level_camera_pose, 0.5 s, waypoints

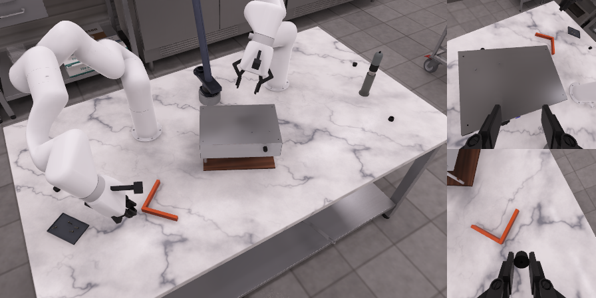R -283 884 548, 38 91 18, 16 12 -98, 22. L 89 784 999, -30 81 -50, -95 -23 21, 59. Camera 1049, 0 75 66, 100 0 0
R429721387538591518516512402022 L522696500470581450405477521059

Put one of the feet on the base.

R455700416573558536526525407000 L517683477431543442428457554034
